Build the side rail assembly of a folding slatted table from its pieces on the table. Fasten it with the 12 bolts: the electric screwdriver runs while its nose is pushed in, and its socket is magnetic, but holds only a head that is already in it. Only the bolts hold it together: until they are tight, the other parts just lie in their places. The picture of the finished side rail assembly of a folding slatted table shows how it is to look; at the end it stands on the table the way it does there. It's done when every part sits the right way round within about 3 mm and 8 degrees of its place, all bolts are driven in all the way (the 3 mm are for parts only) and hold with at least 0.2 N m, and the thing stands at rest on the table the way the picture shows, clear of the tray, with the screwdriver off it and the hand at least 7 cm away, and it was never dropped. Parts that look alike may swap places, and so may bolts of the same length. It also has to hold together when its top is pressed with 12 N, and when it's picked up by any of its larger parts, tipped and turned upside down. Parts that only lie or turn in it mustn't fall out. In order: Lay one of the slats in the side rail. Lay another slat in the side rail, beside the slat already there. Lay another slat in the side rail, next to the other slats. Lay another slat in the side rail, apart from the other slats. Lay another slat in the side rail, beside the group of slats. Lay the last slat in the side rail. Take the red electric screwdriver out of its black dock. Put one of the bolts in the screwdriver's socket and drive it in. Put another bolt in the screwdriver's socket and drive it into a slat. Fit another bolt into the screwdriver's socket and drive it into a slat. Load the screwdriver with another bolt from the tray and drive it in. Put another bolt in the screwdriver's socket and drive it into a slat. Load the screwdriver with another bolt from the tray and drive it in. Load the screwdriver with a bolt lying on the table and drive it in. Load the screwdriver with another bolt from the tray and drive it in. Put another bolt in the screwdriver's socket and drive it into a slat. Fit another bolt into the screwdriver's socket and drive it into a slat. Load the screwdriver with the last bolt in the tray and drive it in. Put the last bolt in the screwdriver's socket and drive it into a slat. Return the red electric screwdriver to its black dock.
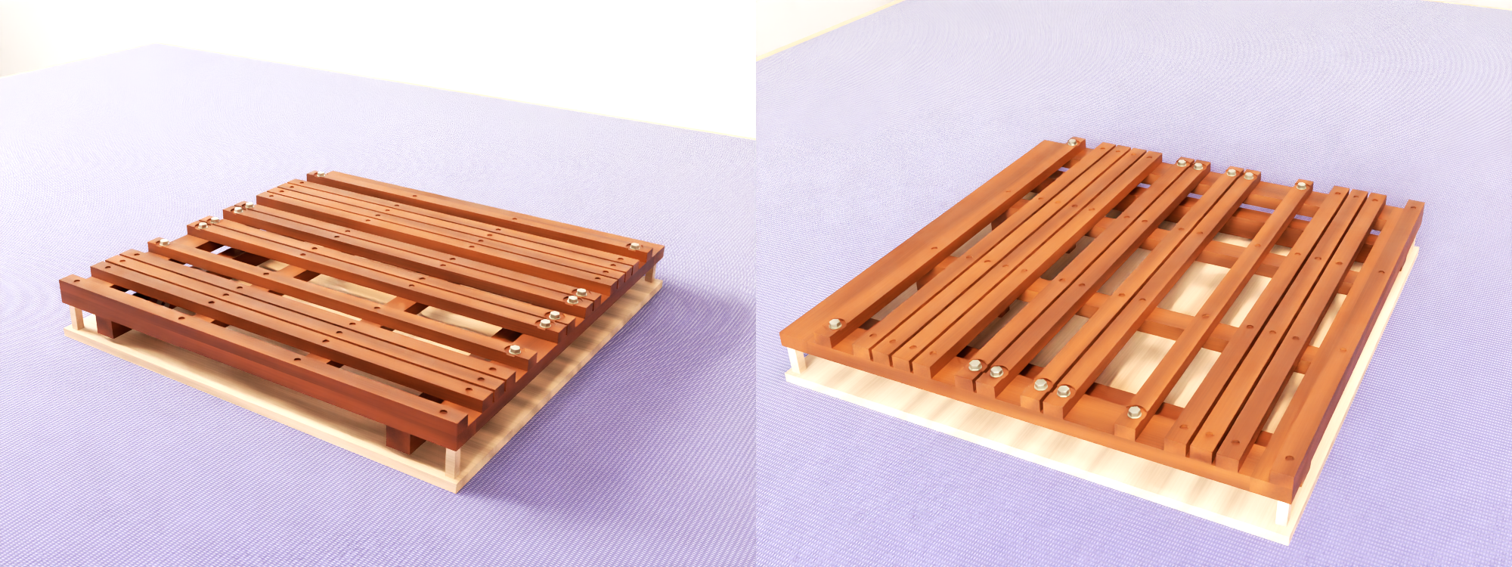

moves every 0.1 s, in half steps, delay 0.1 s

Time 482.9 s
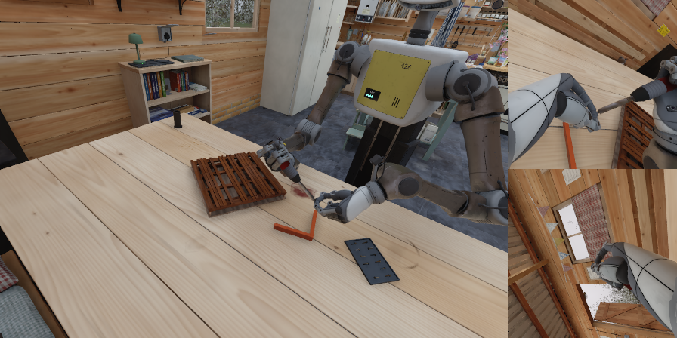C535 R530571386528417452419507442000t525584619i525593611m506551583r487545579e576616501 L557618378433548557549471582000t519456622i520444624m507451567r489453560e690606375

L500498500513512494500t500492496
Rr500500497 L500498500513512494500t500492496
L500498500512514496500t500491496
L500498500512514496500t500491496
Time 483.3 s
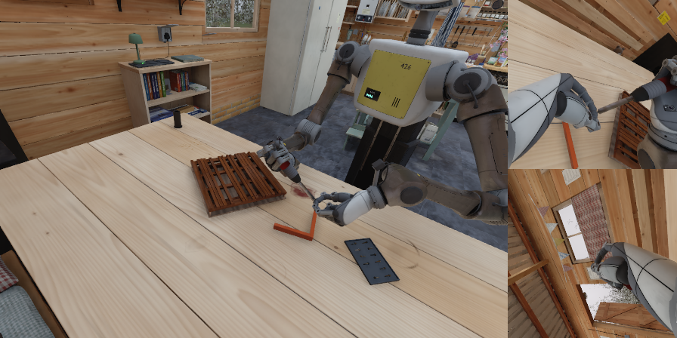C535 R530571386528417452419507442000t525584619i525593611m506551583r487545579e576616501 L557618378441544568555461574000t519456622i521445624m507451567r489453560e690599369

Rr500500496 L500498500512512496500t500491496
L500498500513512494500t500491496e487464471
L500498500513512494500t500491496
L498498499512514496500t500491496
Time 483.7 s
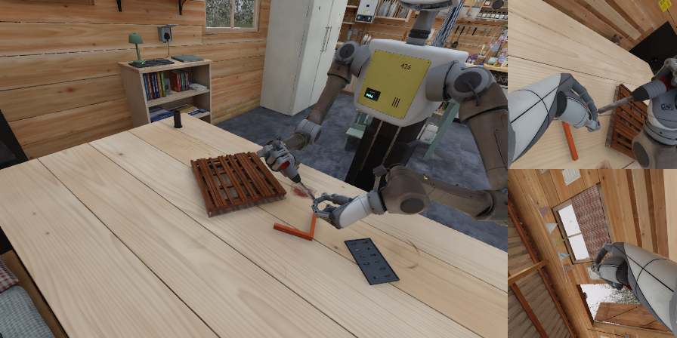C535 R530571386528417452419507442000t525584619i525593611m506551583r487545578e576616501 L557618378449538577560452564000t519456622i521445624m507451567r489453560e688592363

L498498499512514496500t500491496
L500500500512512496500t500491496
L499500502512512496500t500491496
L500500500512514496500t500491496e474484489
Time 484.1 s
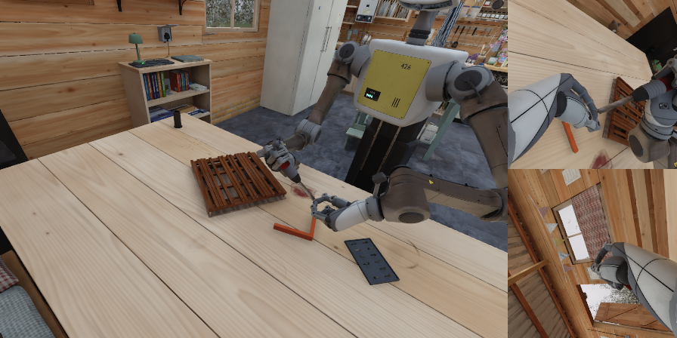C535 R530571386527417452419507442000t525584619i525593611m506551583r487545578e576616501 L557618378456532584564446554000t519456623i521445624m507451567r489453560e685589361

L500498500512514496500t500491496
L500498500512512496500t501491496
L497500501512512496500t501491496
L497500501512514496500t501491496
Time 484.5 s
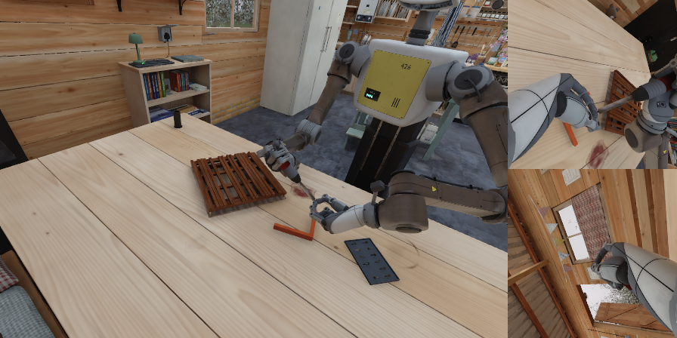C535 R530571386527417452419507442000t525584619i525593611m506551583r487545578e576616501 L557618378466524591567438541000t519456623i521445624m507451567r489453560e679587360

L499498502512514496500t501491496
L499498502512512496500t501491496
L499500502515512495500t501491496
L499500502513514494500t501491496
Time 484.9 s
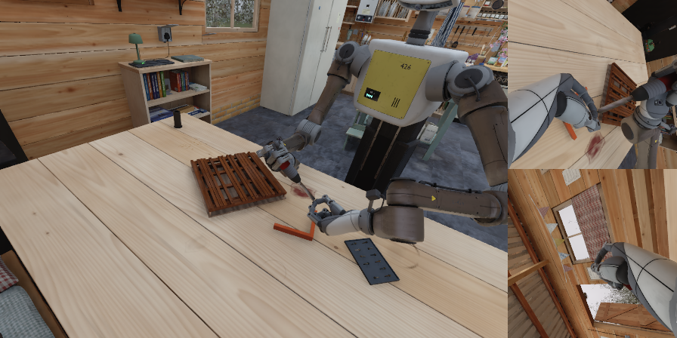C535 R530571386527417452419507442000t525584619i525593611m506551583r487545578e576616501 L557618379475517595568434530000t519456623i521445624m507451567r489453560e675587360

L499498502512514496500t501491496
L497498501512512496500t501491496i500507496
L499498502511512497500t501491496
L500498504507508500500t501491496
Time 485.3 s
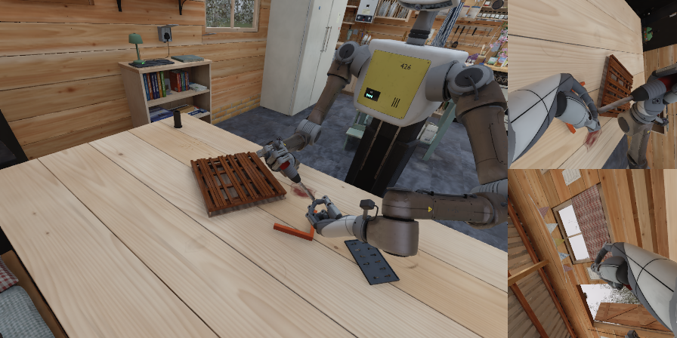C535 R530571386527417452419507442000t525584619i525593611m506551583r487545578e576616501 L557618378484508598568429516000t519456623i521445624m507451567r489453560e668587361

Lt501491496
Lt501491496
Lt501491496
Lt501491496i501506496
Lt501491496
Lt501491496
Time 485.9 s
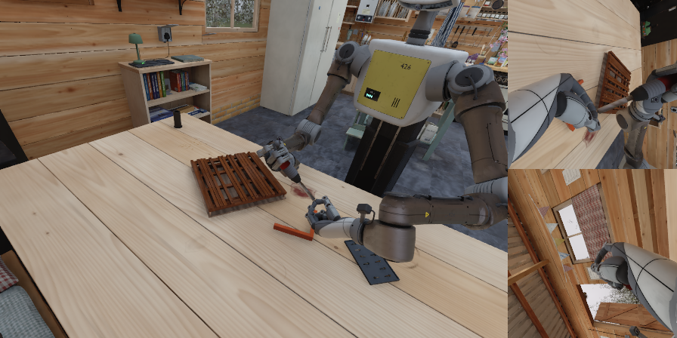C535 R530571386528417452419507442000t525584619i525593611m506551583r487545578e576616501 L557618379488505599569428512000t519456623i520445623m507451567r489453560e665588361

Lt501493497i501505498
L502498504t501495497i501504498
L503498502i501503499m500500501
L503498502t500496498i500502499m500501502r500501501
L505500503m500501503r500501502
L506502501t501497498i500501499r500501503
L507504500m500500503
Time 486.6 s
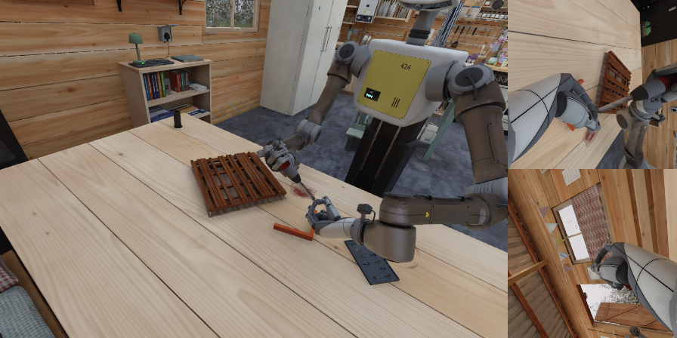C535 R530571386527417452419507442000t525584619i525593611m506551583r487545578e576616501 L558618379488505599569428512000t519456623i520445623m507452569r489454561e666588361

L509504501r500501502
L509506501t500498499m500500502r500501502
L510506499t500499500m500500502
L509504501r500500501
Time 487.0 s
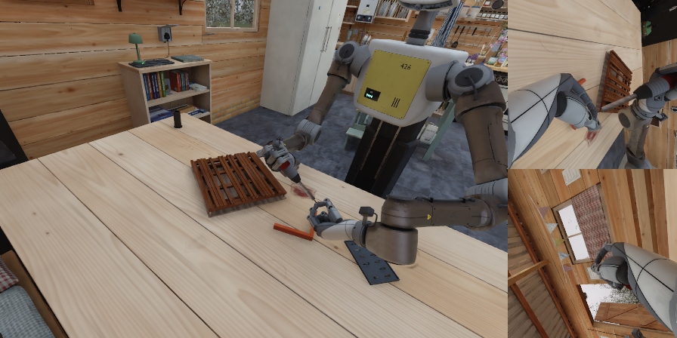C535 R530571386528417452419507442000t525584619i525593611m506551583r487545578e576616501 L559620378488505599569428512000t519455621i520444623m507452572r489455565e667588361

L506502501t500499500r500500501
Lm500500501
hold
Li500501500
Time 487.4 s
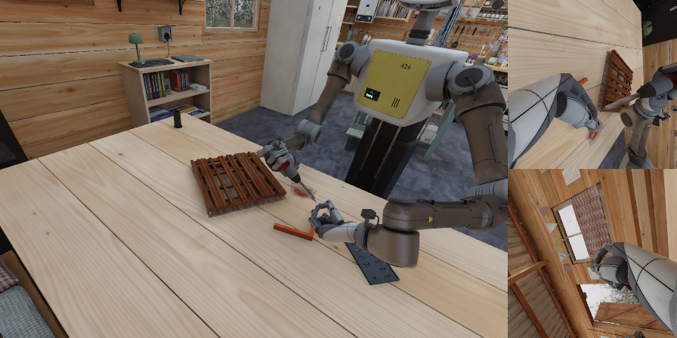C535 R530571386528417452419507442000t525584619i525593611m506551583r487545578e576616501 L560620378488505599569428512000t519455622i520444623m507452574r489455566e668589361

hold
hold
hold
Li500502499
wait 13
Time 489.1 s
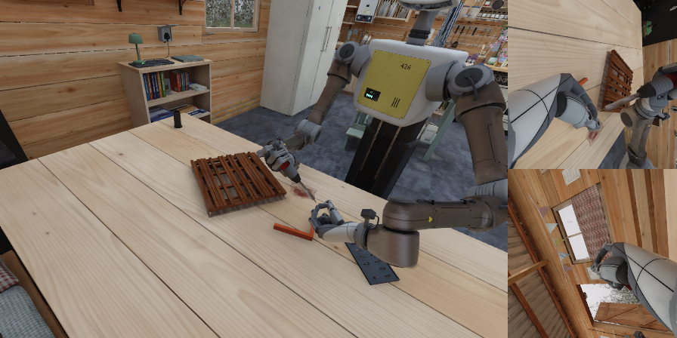C535 R530571386528417452419507442000t525584619i525593611m506551583r487545578e576616501 L560620378488505599569428512000t519455622i520444623m507452574r489455566e668589361

hold
hold
hold
hold
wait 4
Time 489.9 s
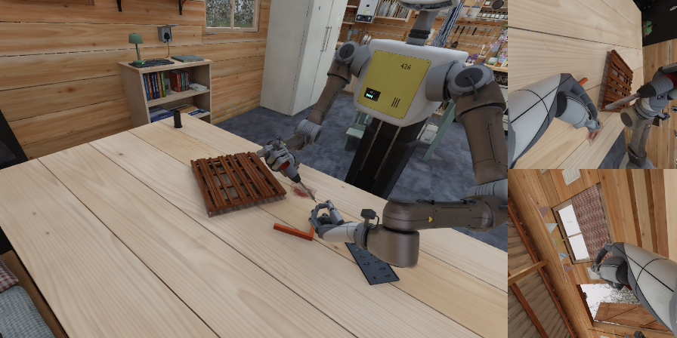C535 R530571386528417452419507442000t525584619i525593611m506551583r487545578e576616501 L560620378488505599569428512000t519455622i520444623m507452574r489455566e668589361

hold
hold
hold
hold
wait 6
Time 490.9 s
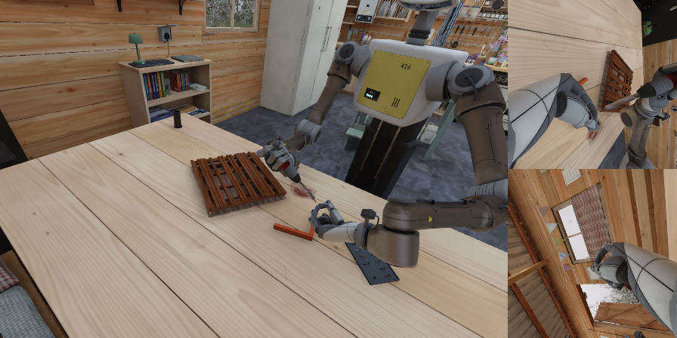C535 R530571386528417452419507442000t525584619i525593611m506551583r487545578e576616501 L560620378488505599569428512000t519455622i520444623m507452574r489455566e668589361

hold
hold
hold
hold
hold
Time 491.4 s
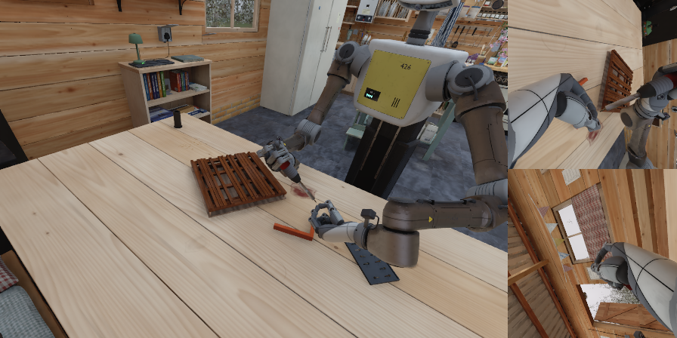C535 R530571386528417452419507442000t525584619i525593611m506551583r487545578e576616501 L560620378488505599569428512000t519455622i520444623m507452574r489455566e668589361

hold
hold
hold
hold
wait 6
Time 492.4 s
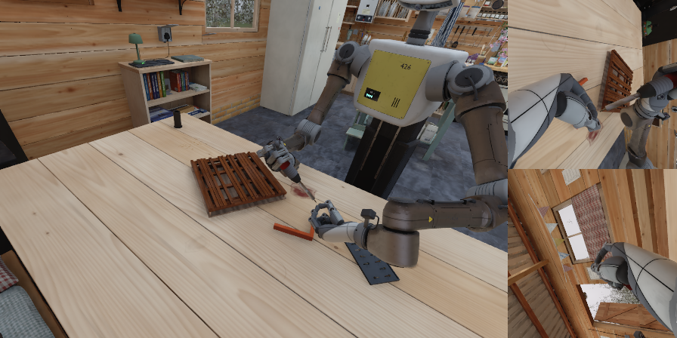C535 R530571386528417452419507442000t525584619i525593611m506551583r487545578e576616501 L560620378488505599569428512000t519455622i520444623m507452574r489455566e668589361

hold
hold
hold
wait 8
R498492503
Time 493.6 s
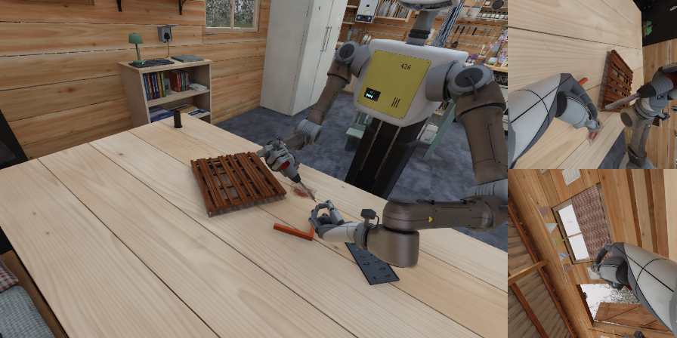C535 R530571386528417452419507442000t525584619i525593611m506551583r487545578e576616501 L560620378488505599569428512000t519455622i520444623m507452574r489455566e668589361

R489484507
R479472508502500501500 L496498502498502499500
R472458504505498503500 L485502502495504501500
R472448497510498503500e458478500 L475506503488506504500
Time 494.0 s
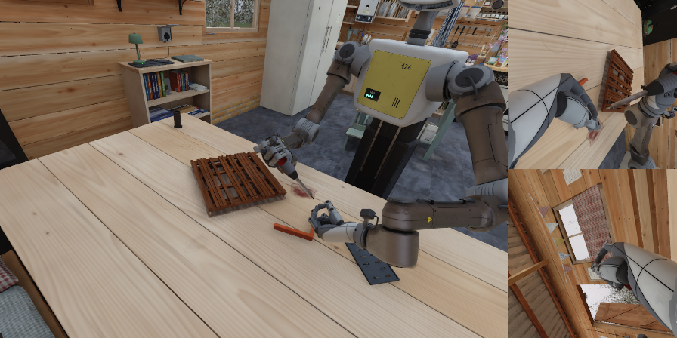C535 R526566386529418451419507441000t525584619i525593611m506551583r487545578e571614502 L559621377489506599569428512000t519455622i520444623m507452574r489455566e665588362

R475440487516498508500e446470505 L467508504479512508500
R483434478523498512500e426456511 L467506501473516510500
R487432471527498514500 L468504502469518512500
R487436467530500513500 L469504505467518513500
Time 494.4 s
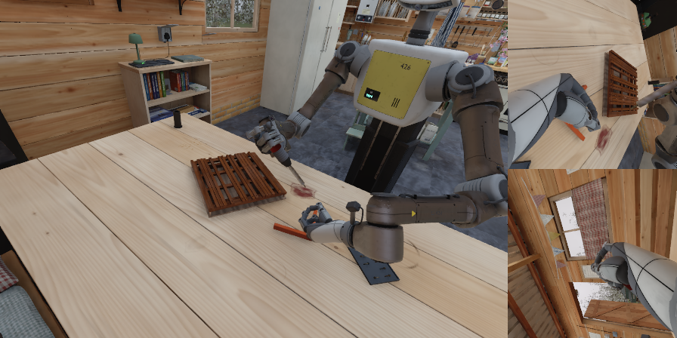C535 R522554381536428440420509441000t525584619i525593611m506551583r487545578e556606505 L552624377499523597575436516000t519455622i520444623m507452574r489455566e656586362

R488440462530502513500 L470504503467518513500
R481444461528504515500 L472504504468520511500
R467454462528504515500e407366500 L472504504468520511500
R452468471528506515500e418360500 L471504506468518514500e459480506
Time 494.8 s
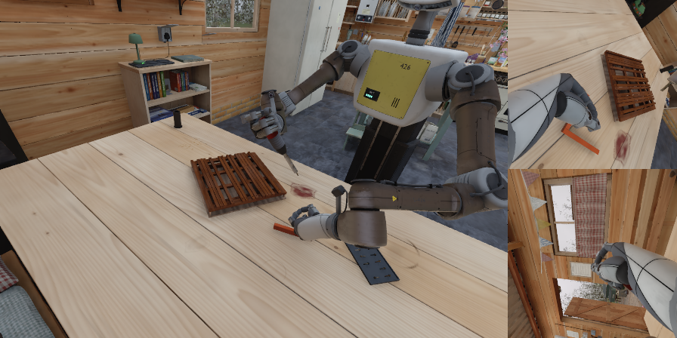C535 R519545372540443429418512444000t525584619i525593611m506551583r487545578e540589506 L547626377509542590582445518000t519455622i520444623m507452574r489455566e649583363

R438486484527508516500e436368501 L473506507468518514500
R431504494527510516500 L475504506468518511500
R434518505526512515500 L473504507468518511500
R441530509525512517500 L473506507468518514500
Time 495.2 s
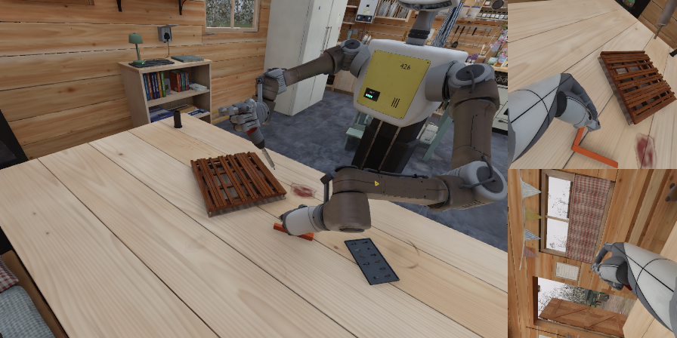C535 R504545368541463416413512452000t525584619i525593611m506551583r487545578e525561507 L540629376516565574589458517000t519455622i520444623m507452574r489455566e641579364

R453546509524512519500 L473506507468520514500
R464556509524514519500 L474506505468520511500
R474564508521516520500 L474506505468518511500
R484568507520516521500r500500496 L474506505468518514500
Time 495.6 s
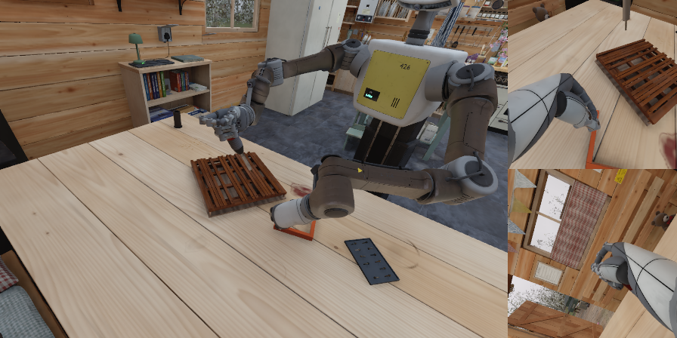C535 R495558369536482408408506462000t525584619i525593611m506551583r487545578e523555508 L534631376520582554594469512000t519455622i520444623m507452574r489455566e636577366

R490572506517514522500 L475508506468518514500
R492572505515514521500 L475506506468518514500
R497578505514514523500m500500496 L475508506469520512500
R500574504512514523500e515528479 L475510506469520512500
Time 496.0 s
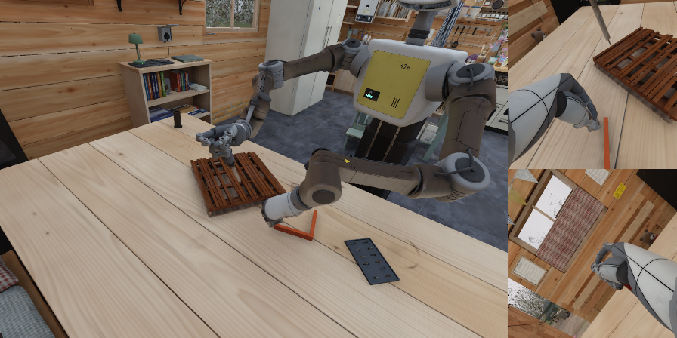C535 R493575370528497404404494472000t525584619i525593611m506551582r487544578e525559506 L528634375518593532598480504000t519455622i520444623m507452574r489455566e632577367

R500570504510512518500 L475510506468518514500
R503560502506508513500m500500496 L474508508468518514500
R503556502506504510500e527556486 L474508508468518514500
R502548504503504507500 L477508507472516511500
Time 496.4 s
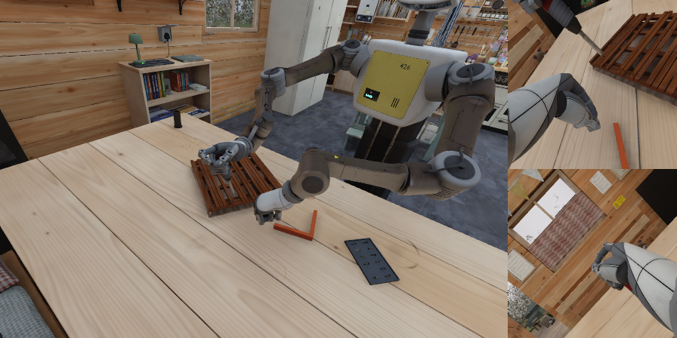C535 R492590370522505403404485477000t525584619i525593611m506550582r487544578e529567504 L522636375512599508599489494000t519455622i520444623m507452574r489455566e629578370

R501530505m500500496 L481506505480512507500
R502516504 L485506502488508504500
R502506501r500500496 L489504503493504503500
R502504501503500499500 L493502503496502502500
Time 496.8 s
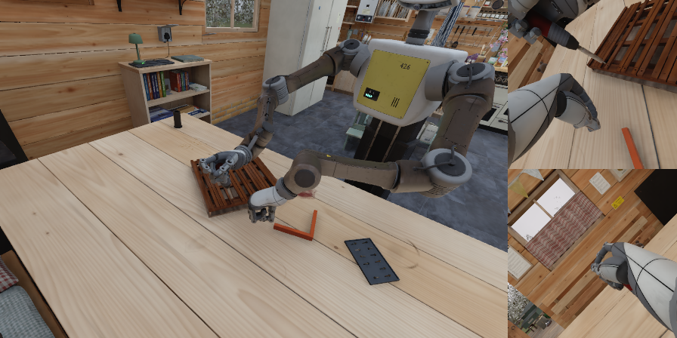C535 R492595370521505402404484478000t525584619i525593611m506550582r487544578e531573504 L518638375508600497599491488000t519455622i520444623m507452574r489455566e627578372

L496500502
R501498503502500501500m500500496 L497500501
R503498502
R503500502 L501498503
